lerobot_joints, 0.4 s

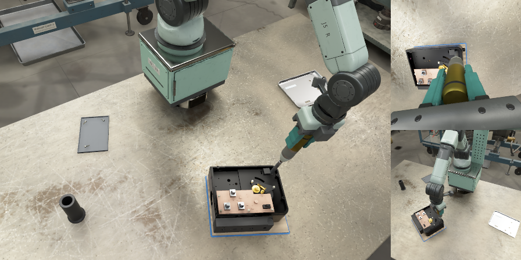R joints -12 39 -8 94 3 56 29, 489 12 233, -13 -6 -99, 43 90 -11, 33. Camera 662 -489 829, -46 40 -80, 57 82 8
{"j1.pos": -11.8, "j2.pos": 38.6, "j3.pos": -8.3, "j4.pos": 94.0, "j5.pos": 3.1, "j6.pos": 55.6, "j7.pos": 28.7, "grip.pos": 35}

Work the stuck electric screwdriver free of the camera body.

{"j1.pos": -12.5, "j2.pos": 38.6, "j3.pos": -8.8, "j4.pos": 93.8, "j5.pos": 2.2, "j6.pos": 55.7, "j7.pos": 29.3, "grip.pos": 0}
